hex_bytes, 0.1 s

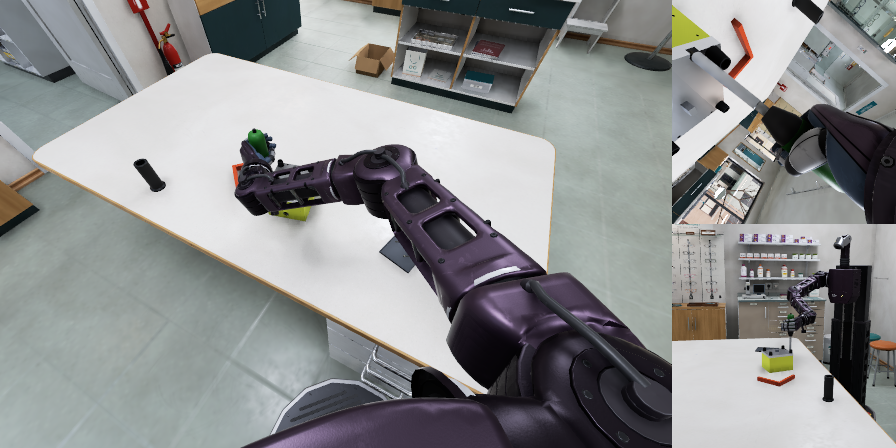R -162 437 552, 45 14 88, -90 7 44, 0, tips 13 36 100, 18 39 104, 5 29 100, -10 38 102, -24 40 91. Base. Head -18 54. Camera 1419, 0 81 59, 100 0 0

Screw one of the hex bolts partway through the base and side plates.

800800800800800800FFF800800800800800800800800800800800800800800800800800800800800
